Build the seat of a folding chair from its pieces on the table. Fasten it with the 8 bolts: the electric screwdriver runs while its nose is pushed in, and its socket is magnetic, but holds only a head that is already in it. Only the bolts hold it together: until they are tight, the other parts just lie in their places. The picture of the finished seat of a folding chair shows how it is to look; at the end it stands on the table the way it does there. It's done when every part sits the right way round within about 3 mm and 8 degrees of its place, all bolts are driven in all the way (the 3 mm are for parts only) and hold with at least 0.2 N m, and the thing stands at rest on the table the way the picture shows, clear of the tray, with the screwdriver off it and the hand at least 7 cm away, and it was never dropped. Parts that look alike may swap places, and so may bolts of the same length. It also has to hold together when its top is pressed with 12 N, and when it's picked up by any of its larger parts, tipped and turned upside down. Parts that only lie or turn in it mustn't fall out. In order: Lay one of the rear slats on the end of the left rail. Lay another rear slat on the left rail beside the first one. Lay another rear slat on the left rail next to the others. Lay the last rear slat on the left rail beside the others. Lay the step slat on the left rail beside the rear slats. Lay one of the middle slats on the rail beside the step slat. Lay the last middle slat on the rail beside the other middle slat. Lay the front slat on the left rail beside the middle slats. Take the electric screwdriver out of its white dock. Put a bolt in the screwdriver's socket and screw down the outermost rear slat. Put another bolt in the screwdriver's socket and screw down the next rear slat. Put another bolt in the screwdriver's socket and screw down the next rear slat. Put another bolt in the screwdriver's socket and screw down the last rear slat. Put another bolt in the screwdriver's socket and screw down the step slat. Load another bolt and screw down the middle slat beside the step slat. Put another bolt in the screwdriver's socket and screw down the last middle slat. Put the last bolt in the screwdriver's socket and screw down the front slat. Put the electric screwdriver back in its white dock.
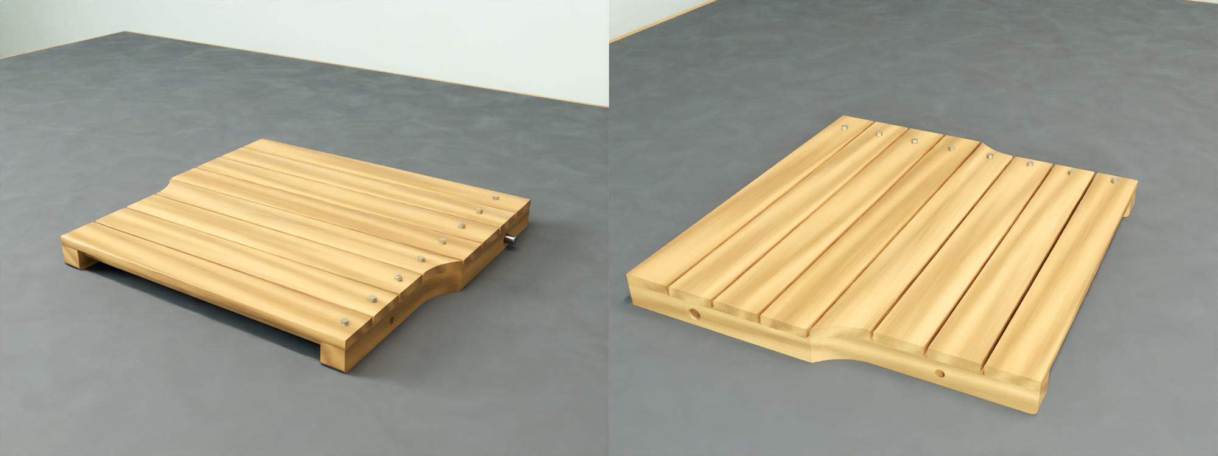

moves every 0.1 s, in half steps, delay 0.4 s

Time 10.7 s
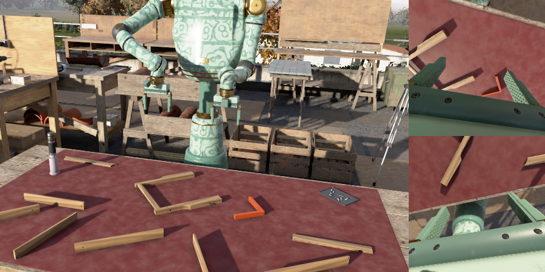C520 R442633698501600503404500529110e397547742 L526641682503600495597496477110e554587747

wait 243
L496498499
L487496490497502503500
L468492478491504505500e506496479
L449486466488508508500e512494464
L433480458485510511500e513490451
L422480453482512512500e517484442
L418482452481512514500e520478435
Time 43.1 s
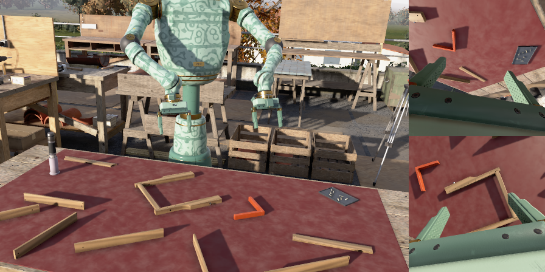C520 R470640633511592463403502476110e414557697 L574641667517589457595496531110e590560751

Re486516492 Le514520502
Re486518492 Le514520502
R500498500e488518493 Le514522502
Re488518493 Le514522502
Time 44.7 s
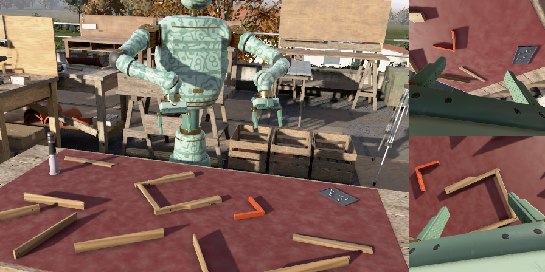C520 R470640633511592463403502476110e403574690 L574641667517589457595496530110e602580752

Re493524491 Le511526494
Re493524491 Le511526494
Re493522491 Le511526494
Re493522491 Le512524492
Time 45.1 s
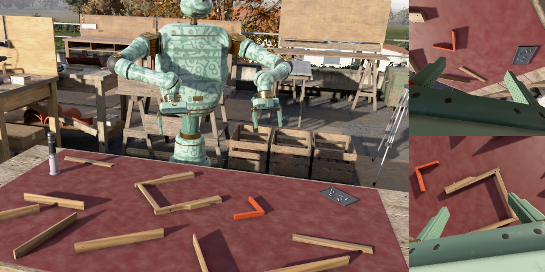C520 R470640633511592463403502476110e401579689 L574641667517589457595496530110e605586752

Re495522491 Le510524491
Re495522491 L499500502e509524493
Re497522492 Le509522493
Re497520492 Le507520492
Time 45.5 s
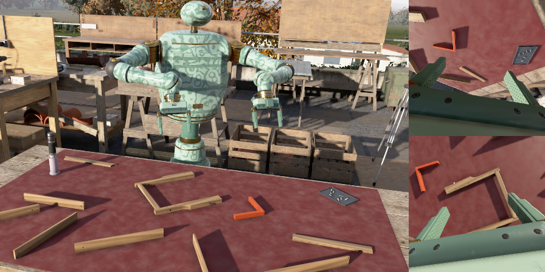C520 R470640633511592463403502476110e400584687 L574641667517589457595496530110e607592750

Re497520492 Le507520492
Le506520491
Re499518493 Le506520491
hold
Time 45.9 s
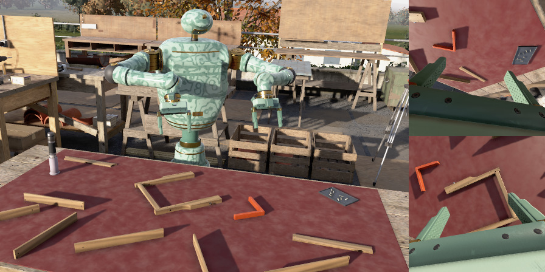C520 R470640633511592463403502476110e399589685 L574641667517589457595496530110e609596749

R499502502e499518493 Le505516493
Le506518491
hold
Re500510494 L501500498e505512493
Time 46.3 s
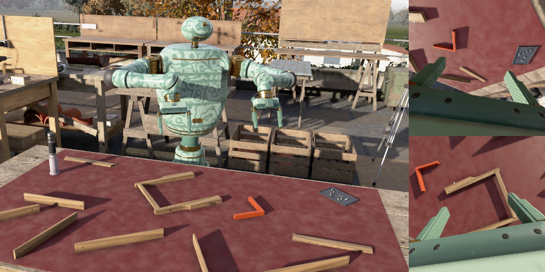C520 R470640633511592463403502476110e398592684 L574641667517589457595496530110e610600747

hold
Re500514494 Le505516493
hold
R500504500
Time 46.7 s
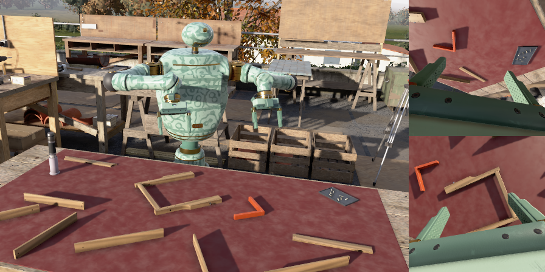C520 R470640633511592463403502476110e398596683 L574641667517589457595496530110e611603746

Re501508496 Le502506494
hold
hold
hold
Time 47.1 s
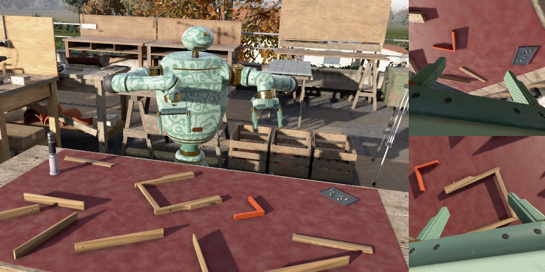C520 R470640633511592463403502476110e398597682 L574641667517589457595496530110e611605745

hold
hold
L500502500
hold
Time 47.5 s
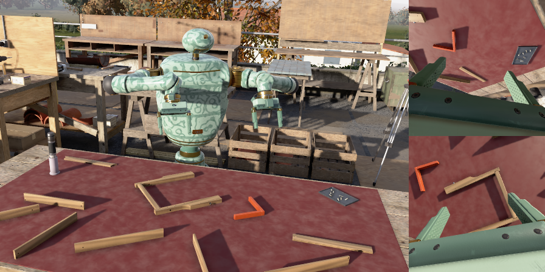C520 R470640633511592463403502476110e398599681 L574641667517589457595496530110e612606745

hold
hold
hold
R500508500 L500508500
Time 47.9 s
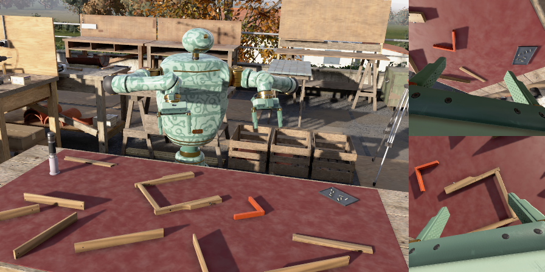C520 R470640633511592463403502476110e398599681 L574641667517589457595496530110e612606745

R500520500 L500520500
R500534500 L500534500e507526494
R500544500 L500544500e510540491
R501552498502500501500 L501552498502500501500e513548488
R501556498e495540485 L501556498e514554486
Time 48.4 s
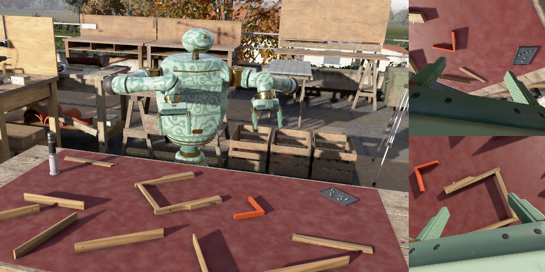C520 R470642633511592463403502476110e398600681 L574643667517589457595496530110e612607745

R500562500e494546483 L500562500e517560485
R499564502e493558480 L499566502e522564483
R499570502e493566475 L500570500e523568481
R500568500e492566473 L500570500e527568476
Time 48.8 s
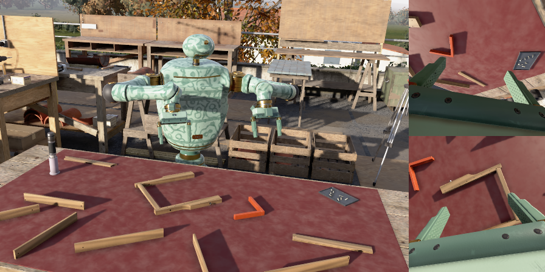C520 R470654633511593464403502476110e398609679 L574655666517589458595496530110e613618743

R500564500e490564470 L501564503e529564475
R499562502e489562468 L501560503e533560472
R499552502e490554466 L499552502e534552470
R499544504e490546466 L499544502e534544470
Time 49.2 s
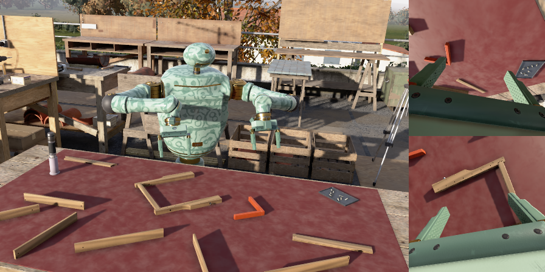C520 R470669633511593464403502476110e397623676 L574670666517589458595496531110e615632742

R499534504e489536468 L499534502e533536472
R499522502e492524473 L500522504e530524473
R499510502498500499500e492512477 L500508504498500499500e525510480
R499500502e493502484 Le519500484
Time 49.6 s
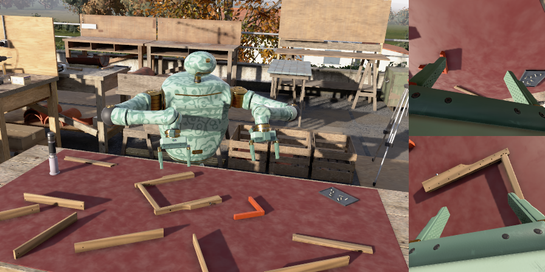C520 R470681633511593464403502476110e396635674 L574682667517589458595496530110e618643740

Le513498488
R499498502e499498493
hold
hold
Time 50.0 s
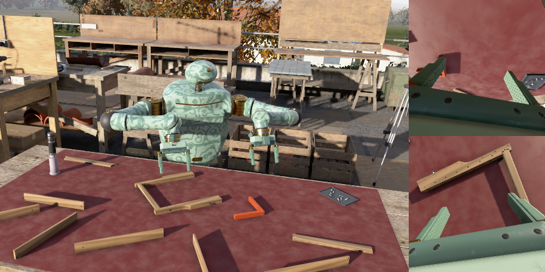C520 R470684633511592463403502476110e395639671 L574685667518589457595496531110e620646738

hold
hold
hold
hold
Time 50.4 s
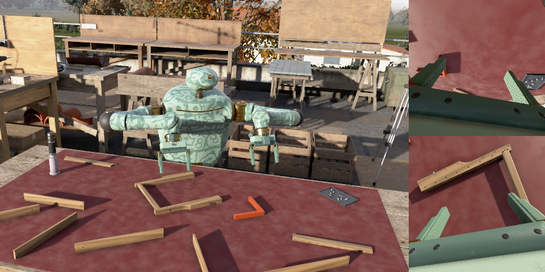C520 R470684633511592463403502476110e395638670 L574685667517589457595496531110e621647737

hold
hold
hold
hold
hold
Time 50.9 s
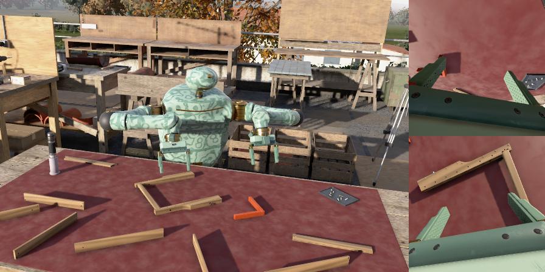C520 R470684633511592463403502476110e395638670 L574685667517589457595496531110e621647737

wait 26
R497498501500500500460 L497496501500502500460
R486500497500504500460 L490490498499504502460
R471502492500508500460 L479480494501508503461
R451504487498514499470 L462466487503514503500
R432504481498520499500 L447454481502522505500
R412506477498526499500 L434440476503528508500
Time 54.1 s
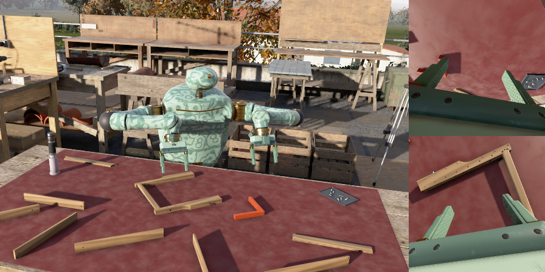C520 R468684633510592463402502478056e394639670 L573684667516589457596497528062e621647736

R400506475498530499500 L428430475503530508500
R398506474498530499500 L422428475503530508500
R400506470496530499500 L420430474501530509500
R401506468496530499500 L422430475500530511500
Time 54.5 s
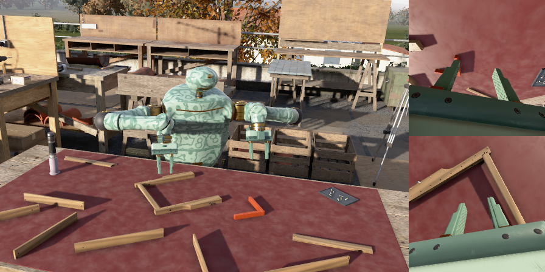C520 R454685629506592461400503492040e385641677 L562675663506590458599500514062e617642729

R399504472496530499500 L422430475500532511500
R396506473496530500500 L419428476498532510500
R395506472494530500500 L419428476496530509500
R396506473492530499500 L426428474496530511500
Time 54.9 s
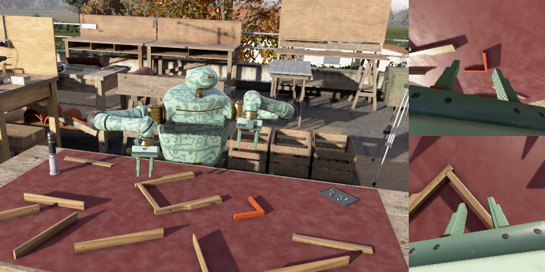C520 R431687623498591459401504515040e375644687 L546659657490591460599507491062e607634718

R399504472492530499500 L431430474496530511500
R401506473493530497500 L433432475494530510500
R404506472492530499500 L435440478494526510500
R401506468490530498500 L445450482494520509500
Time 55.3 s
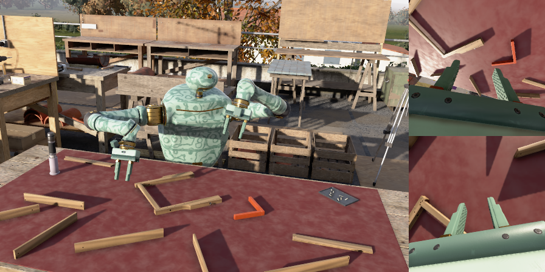C520 R405689617488589456408507539040e369646695 L527641651472589463592515464062e594627709

R399506466490528498500 L460464486495516507500
R401506468490528498500 L477478493
R402506471488528497500 L489490496497504501500
R403502474487528499500
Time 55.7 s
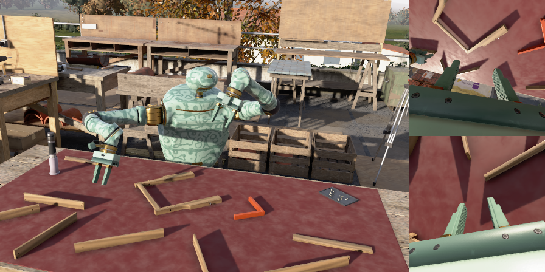C520 R384691611480587455420512558040e366648700 L514629646460585467583519447062e580622703

R400502475487528499500
R399504472486528498500
R402506471486528498500
R412510473486524498500 L499498502
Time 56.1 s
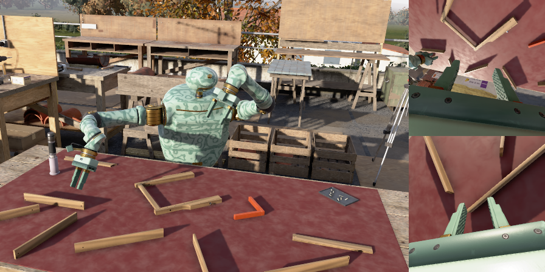C520 R365692605473584453432517571040e366649701 L512627645458585467581519444062e576621702

R423514477488520497500e513498479
R442520483492516499500
R462520487494512500500
R483522493496506500500
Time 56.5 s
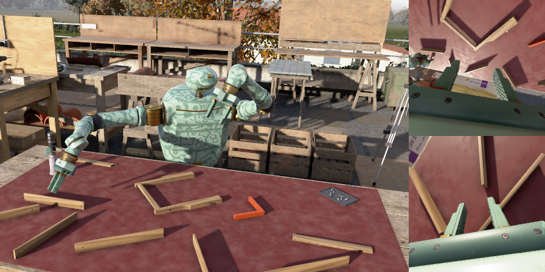C520 R343695600465580452448526581040e367650697 L512627645458585467581519444062e576621702

R497516497
hold
R502500501
hold
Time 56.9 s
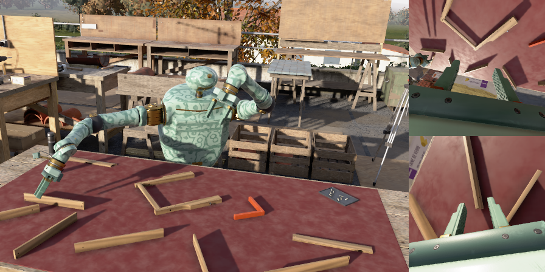C520 R334700597461579452456530585040e370650693 L512628645458585467581519445062e576621702

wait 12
R500500500
R497504497
R494508493
R491512490
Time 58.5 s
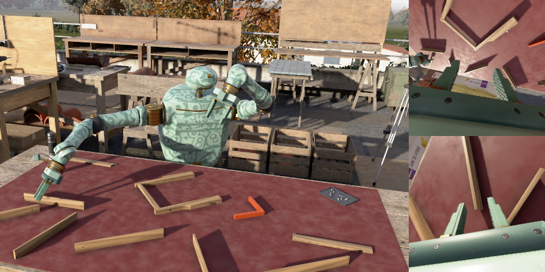C520 R334701597461578451456530584040e370650693 L512627645458585467581519444062e576621702

R488516487
R486520486
R487518488
R490514492
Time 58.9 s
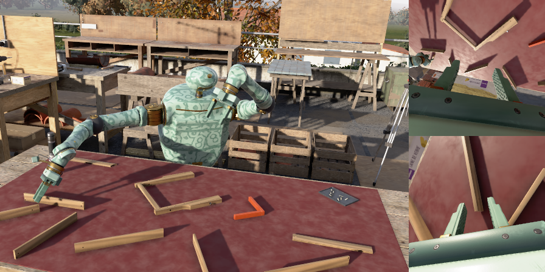C520 R333703595461578452456530584040e371651691 L512627645458585467581519444062e576621702

R494510493
R497504497
hold
hold
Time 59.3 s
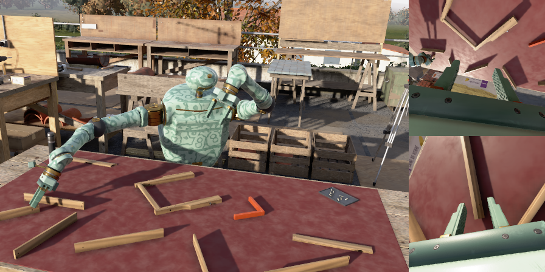C520 R330708592461578452456530584040e375653686 L512627645458585467581519445062e576621702

R499498502499500502460
hold
hold
hold
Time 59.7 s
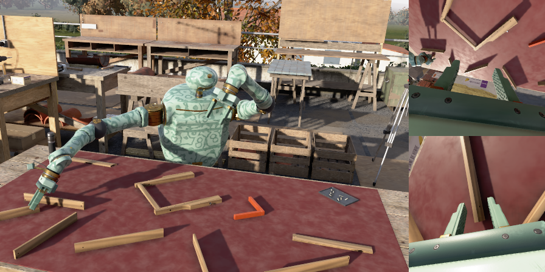C520 R330708592461578452456530584040e376654685 L512627645458585467581519444062e576621702

hold
hold
hold
hold
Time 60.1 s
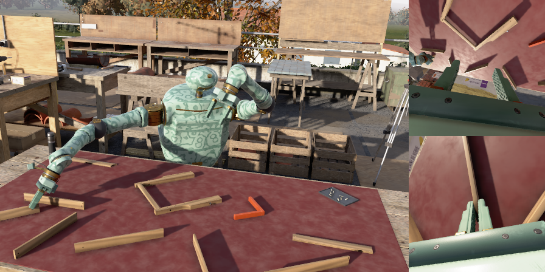C520 R330708592461578451456530584007e376654686 L512627645458585467581519444062e576621702

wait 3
R499490502
R499478502
R501462503499500497500
R507448503
R518436503499504493500
R531428504497508486500
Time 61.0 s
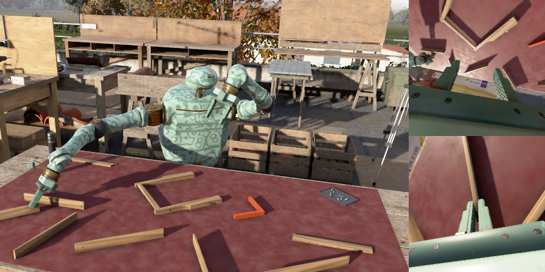C520 R330706592461578451456530584007e375653686 L512627645458585467581519444062e576621702

R547424506497508480500
R558422506498510473500
R566422507497512471500
R570426509497514471500
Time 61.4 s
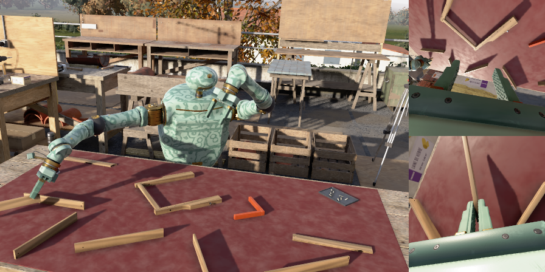C520 R334693593464580451460534585008e374648688 L512627645458585467581519444062e576621702

R572430510498514469500
R572434508500514468500
R572434508501514470500
R572434508501514470500
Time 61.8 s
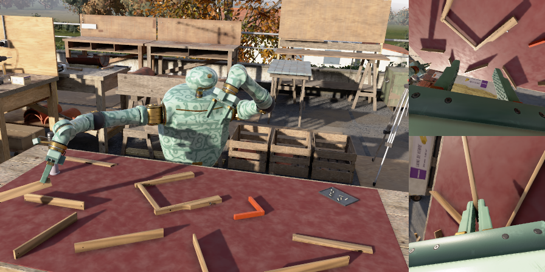C520 R348677594477585452476543587007e373643689 L512627645458585467581519444062e576621702

R572438510501514470500
R573440510504514469500e517468490
R573444512506514470500 Le499506497
R570448513505516472500e517474490
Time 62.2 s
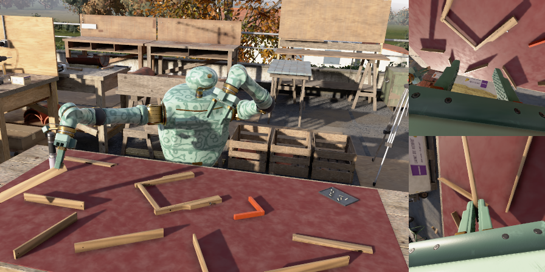C520 R366662597495589454499546589007e376638687 L512627645458585467581519444062e576621702

R569456511505516472500
R570452513506516470500
R569456515509516471500
R569460511509514471500
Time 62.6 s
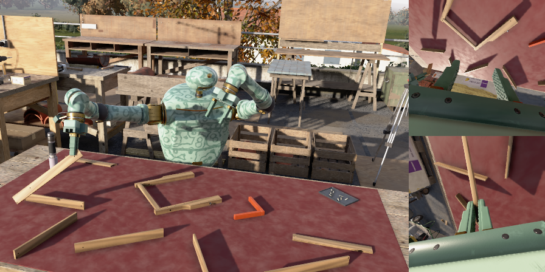C520 R381652599508590457517541590007e379632684 L512628645458585467581519445062e576622702

R569462511509514471500
R568462514510514474500
R572464514512514475500
R571466511513514473500
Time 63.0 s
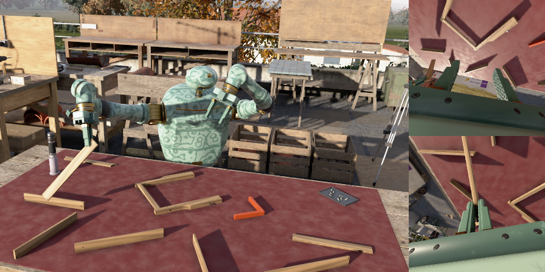C520 R397642602523589461536529589007e383627682 L512627645458585467581519445062e576621702

R569468511513514473500
R568472513514514476500
R568476514516514476500
R568480514517514474500
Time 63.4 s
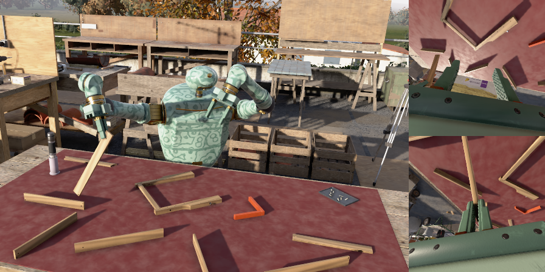C520 R413634604537586466550512586007e388624679 L512627645458585467581519445062e576621702

R566484512517514474500
R566486512518512477500
R568488513518512477500
R570490513521512476500
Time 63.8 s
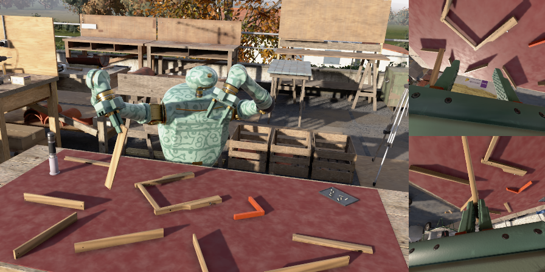C520 R429628607550582472560491580007e392624676 L512627645458585467581519445062e576621702

R568492513521512476500
R566494512520512478500
R568496513522510479500
R569498515523510479500
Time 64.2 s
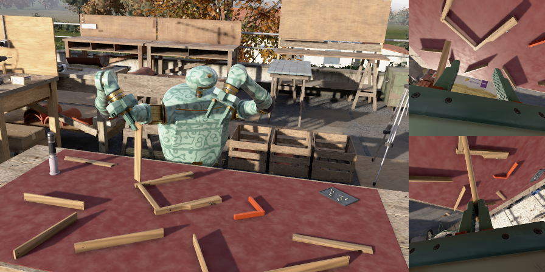C520 R445625609562575478564469570007e396626673 L512627645458585467581519445062e576621702

R568502514523510479500
R568504514523510479500
R568508514525508480500 L499500502
R570512513525506480500 L497502501
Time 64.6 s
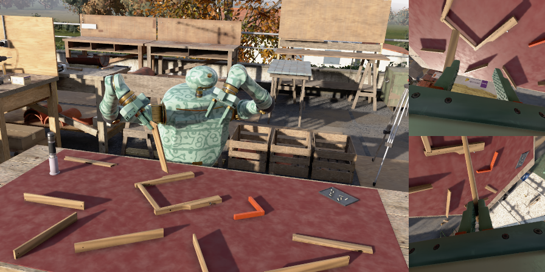C520 R460624611572568484562447558007e399631669 L512627645458585467581519445062e576621702

R566514512525506480500 L493512497
R562516512527506481500 L485524494
R554516511524506484500 L477538488
R546514510519504486500 L473548487
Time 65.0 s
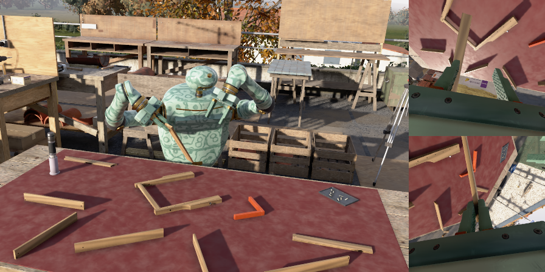C520 R475625614581558491556428542007e404638666 L512628645458585467581519445062e576621702

R532508506513502490500 L473552487
R519504506509502495500 L473548487499500502500
R509500504 L478538489
R503498503501500498500 L484528491
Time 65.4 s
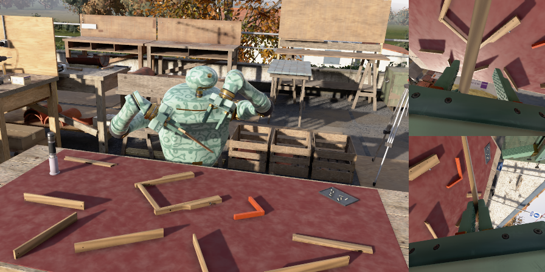C520 R487628615587549497548416525007e408646663 L507636642458585467581519445062e574626700

L489516496
L494508498
L497504501
hold
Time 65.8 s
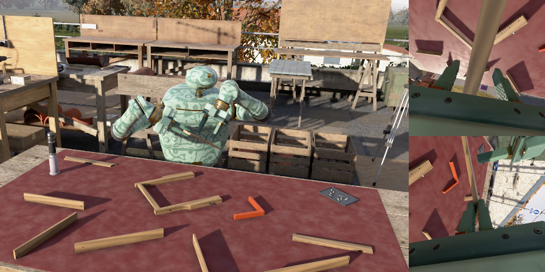C520 R490628616589546499546414522007e409648663 L502645639457584467581519444062e572632698

hold
hold
hold
hold
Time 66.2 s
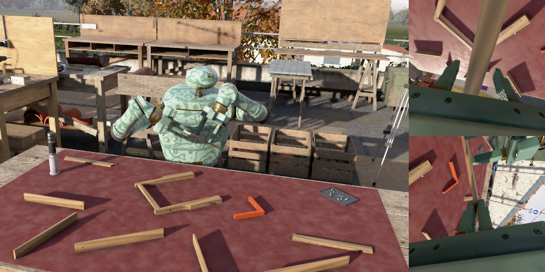C520 R490629616589546499545414522007e409648663 L501646639457584467581519444062e571633697

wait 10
L500500500
L500502500
L499504502499500502500
L501504503
hold
hold
L499498502500502500460
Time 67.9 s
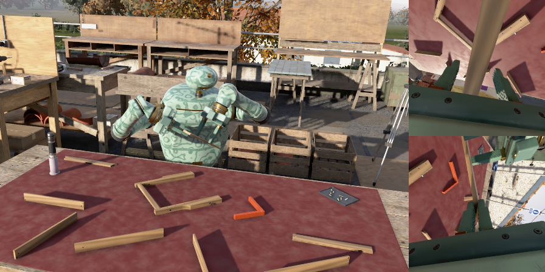C520 R490629616589546499545414522007e409648663 L501647639457584467581520444062e572634697

L499498502500502500460
L499498502500500500460
L499498502500500500490
L499498502500500500490
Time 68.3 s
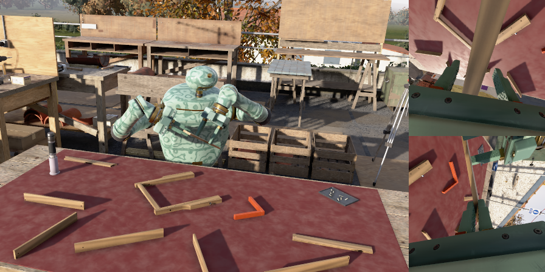C520 R490629616589546499545414522007e409648663 L502647639456584467580520444038e572634697

L499498502500500500490
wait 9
R499498502500500500524
hold
hold
hold
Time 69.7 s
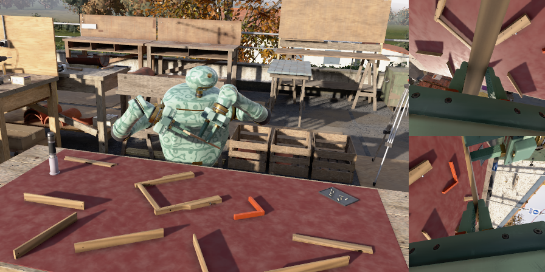C520 R490628616589546499545414522007e409648663 L501647639456584467580520444034e572634697

R497498501
R491494501
R480488501 L501500503
R466482499 L501500503500498500500
R451478498 L500508504503494499500
